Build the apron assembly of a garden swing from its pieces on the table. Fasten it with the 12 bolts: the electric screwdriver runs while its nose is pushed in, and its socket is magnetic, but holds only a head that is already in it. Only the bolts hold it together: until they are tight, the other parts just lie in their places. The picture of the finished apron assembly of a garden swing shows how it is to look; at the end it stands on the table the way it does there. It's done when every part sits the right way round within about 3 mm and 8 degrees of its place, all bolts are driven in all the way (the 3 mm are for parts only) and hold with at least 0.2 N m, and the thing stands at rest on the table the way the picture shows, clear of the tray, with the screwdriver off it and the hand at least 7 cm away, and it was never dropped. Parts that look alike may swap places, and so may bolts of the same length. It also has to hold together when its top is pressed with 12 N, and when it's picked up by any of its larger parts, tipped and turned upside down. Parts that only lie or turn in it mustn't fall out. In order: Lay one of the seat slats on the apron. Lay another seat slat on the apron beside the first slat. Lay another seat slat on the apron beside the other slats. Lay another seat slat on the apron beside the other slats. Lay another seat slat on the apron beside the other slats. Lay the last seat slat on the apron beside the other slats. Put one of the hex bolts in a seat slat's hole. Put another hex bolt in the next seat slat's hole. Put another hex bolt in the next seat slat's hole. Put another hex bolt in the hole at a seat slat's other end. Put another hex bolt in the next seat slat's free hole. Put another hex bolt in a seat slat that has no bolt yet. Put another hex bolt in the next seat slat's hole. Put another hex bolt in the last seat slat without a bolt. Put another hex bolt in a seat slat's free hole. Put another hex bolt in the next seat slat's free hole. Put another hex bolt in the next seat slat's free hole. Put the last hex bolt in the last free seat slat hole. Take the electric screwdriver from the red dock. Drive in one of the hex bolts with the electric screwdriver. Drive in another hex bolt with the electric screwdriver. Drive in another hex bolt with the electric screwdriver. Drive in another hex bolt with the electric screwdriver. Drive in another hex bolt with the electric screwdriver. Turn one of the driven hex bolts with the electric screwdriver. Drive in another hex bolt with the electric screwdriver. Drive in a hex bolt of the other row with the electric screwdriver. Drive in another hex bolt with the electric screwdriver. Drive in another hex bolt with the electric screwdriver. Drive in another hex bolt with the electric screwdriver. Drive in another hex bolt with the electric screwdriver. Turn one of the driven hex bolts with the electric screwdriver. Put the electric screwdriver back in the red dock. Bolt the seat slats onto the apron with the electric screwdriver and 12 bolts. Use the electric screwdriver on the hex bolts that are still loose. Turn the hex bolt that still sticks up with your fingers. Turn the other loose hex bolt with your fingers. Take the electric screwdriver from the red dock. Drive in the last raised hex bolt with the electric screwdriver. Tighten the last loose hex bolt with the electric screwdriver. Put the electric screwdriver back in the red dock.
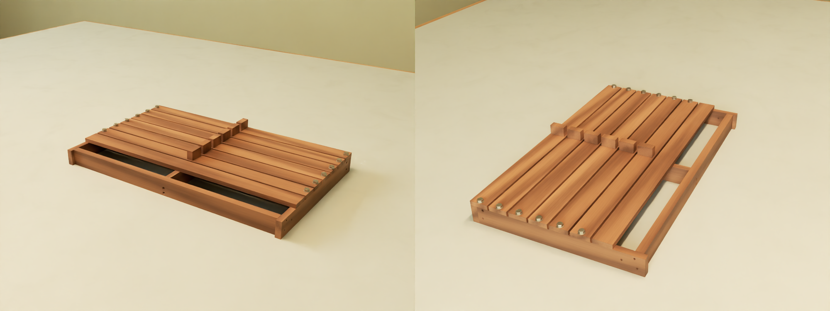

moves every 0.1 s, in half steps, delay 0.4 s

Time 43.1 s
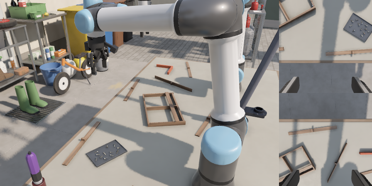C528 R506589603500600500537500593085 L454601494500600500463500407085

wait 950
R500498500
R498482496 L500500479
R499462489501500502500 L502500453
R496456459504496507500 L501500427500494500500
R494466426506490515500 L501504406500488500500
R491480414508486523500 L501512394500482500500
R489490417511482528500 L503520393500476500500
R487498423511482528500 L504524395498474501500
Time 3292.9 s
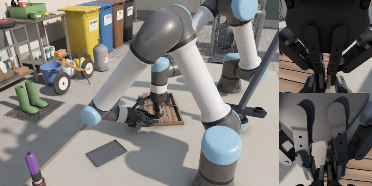C528 R520663488498600501480499598005 L518662488591533526528500404031

hold
hold
hold
hold
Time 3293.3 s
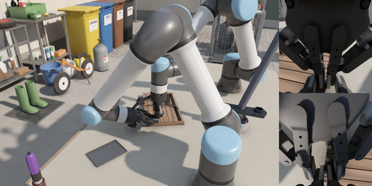C528 R520663488498600501480499598005 L518662488591533526528500404031

hold
hold
hold
hold
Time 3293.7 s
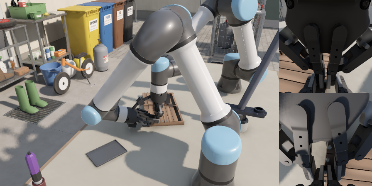C528 R520663488498600501480499598005 L518662488591533526528500404031

hold
hold
hold
hold
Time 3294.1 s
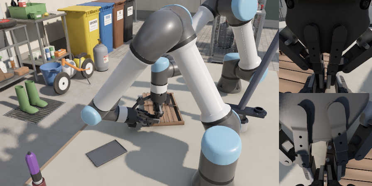C528 R520663488498600501480499598005 L518662488591533526528500404031

hold
hold
hold
hold
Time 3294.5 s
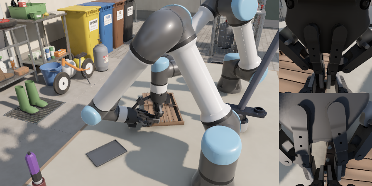C528 R520663488498600501480499598005 L518662488591533526528500404031

hold
hold
hold
hold
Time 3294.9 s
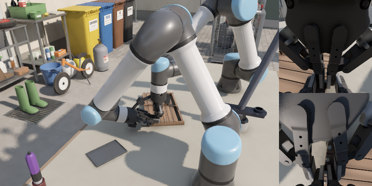C528 R520663488498600501480499598005 L518662488591533526528500404031

hold
hold
hold
hold
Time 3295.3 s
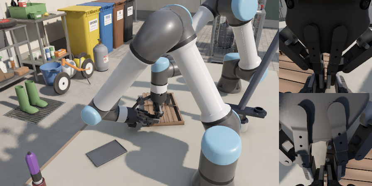C528 R520663488498600501480499598005 L518662488591533526528500404031

hold
hold
hold
hold
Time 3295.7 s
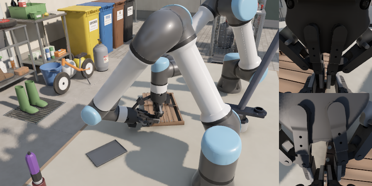C528 R520663488498600501480499598005 L518662488591533526528500404031

hold
hold
hold
hold
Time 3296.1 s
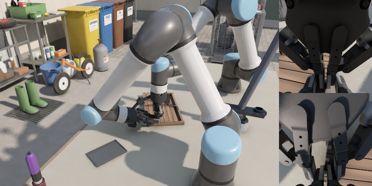C528 R520663488498600501480499598005 L518662488591533526528500404031

hold
hold
hold
hold
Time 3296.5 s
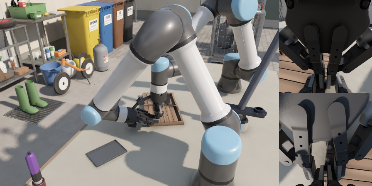C528 R520663488498600501480499598005 L518662488591533526528500404031

hold
R510542501
hold
hold
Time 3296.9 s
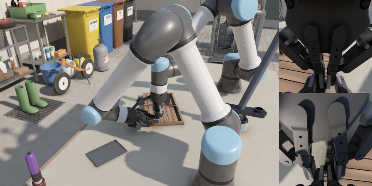C528 R520663488498600501480499598005 L518662488591533526528500404031

hold
hold
hold
hold
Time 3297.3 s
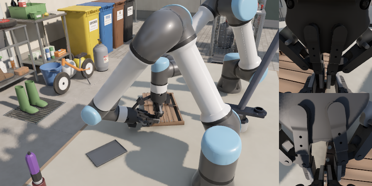C528 R520663488498600501480499598005 L518662488591534526528500404031

hold
hold
hold
hold
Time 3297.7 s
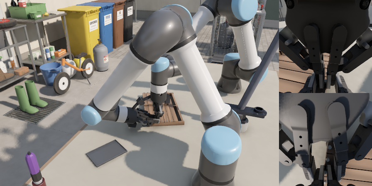C528 R520663488498600500480499598005 L518662488591534526528500404031

hold
hold
hold
hold
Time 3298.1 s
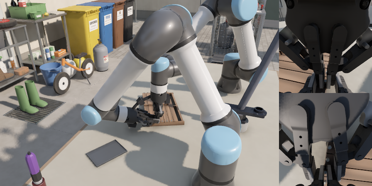C528 R520663488498600501480499598005 L518662488591534526528500404031

hold
hold
hold
hold
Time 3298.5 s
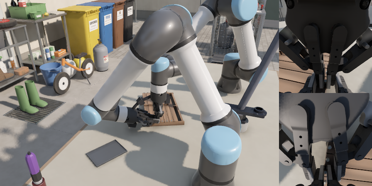C528 R520663488498600501480499598005 L518662488591533526528500404031

hold
hold
hold
hold
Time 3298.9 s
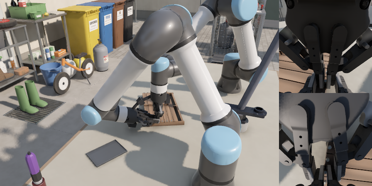C528 R520663488498600500480499598005 L518662488591533526528500404031

hold
hold
R510540501
R510540501500498496500
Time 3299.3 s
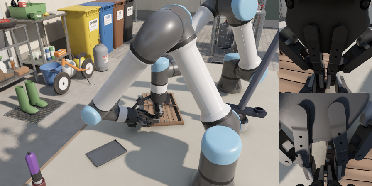C528 R520663488498600501480499598005 L518662488591533526528500404031

hold
R510542501501496497500
hold
hold
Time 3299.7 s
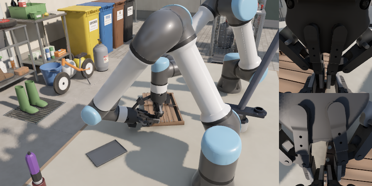C528 R520663488498600500479499598005 L518662488591533526528500404031

hold
hold
hold
hold
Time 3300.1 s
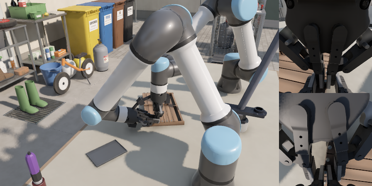C528 R520663488498600500479499598005 L518662488590533526528500404031

hold
hold
hold
hold
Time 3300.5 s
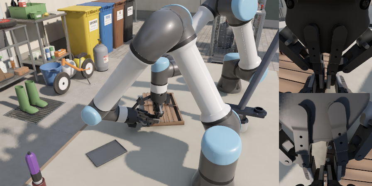C528 R520663488498600500479499598005 L518662488590533526528500404031

hold
hold
hold
hold
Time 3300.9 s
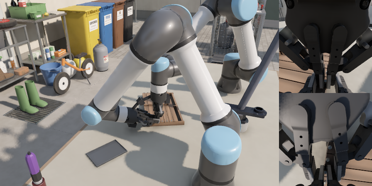C528 R520663488498600500479499598005 L518662488590533526528500404031

hold
hold
hold
hold
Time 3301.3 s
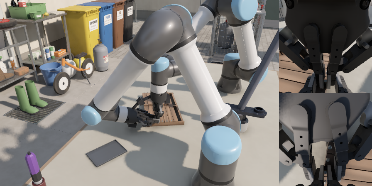C528 R520663488498600500479499598005 L518662488590533526528500404031

hold
hold
hold
hold
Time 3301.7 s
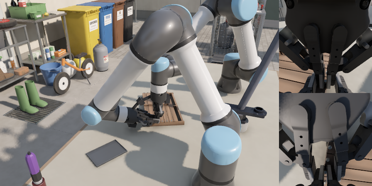C528 R520663488498600500479499598005 L518662488590533526528500404031

hold
hold
hold
hold
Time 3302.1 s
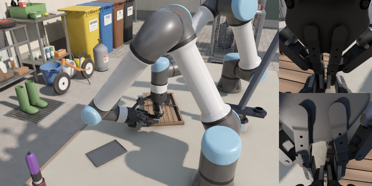C528 R520663488498600500478499598005 L518662488590533526528500404031

hold
hold
hold
hold
